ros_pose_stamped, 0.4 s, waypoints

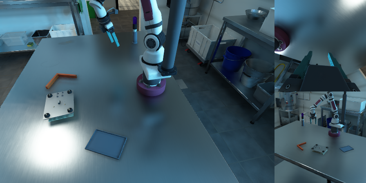R 175 -246 181, -29 -17 -94, 44 -90 3, 56. Camera 218 646 588, -15 -72 -68, -98 20 0
pose: {position: {x: 0.1752, y: -0.2457, z: 0.1808}, orientation: {x: 0.961, y: 0.219, z: -0.160, w: 0.051}}
gripper: {position: 0.0562}

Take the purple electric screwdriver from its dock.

pose: {position: {x: 0.1157, y: -0.3579, z: 0.2051}, orientation: {x: 0.999, y: 0.036, z: -0.033, w: 0.014}}
